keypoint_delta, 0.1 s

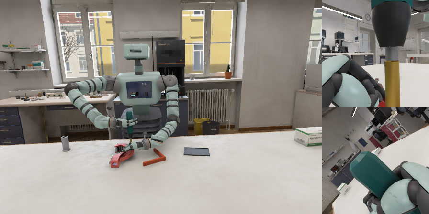R -149 309 1045, 83 2 55, 55 10 -83, 0, tips 12 37 102, 17 36 103, 6 39 103. L -223 465 970, -87 50 3, 31 50 81, 0, tips 17 -37 68, 15 -37 103, 5 -37 62. Base. Camera 515, -1 22 98, 100 3 0

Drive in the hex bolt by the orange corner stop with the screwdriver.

R499504500497498503502499496t514525486i498478484m499495497 L500505500502501501502501501t500500500i503510495m500500500 B500500500
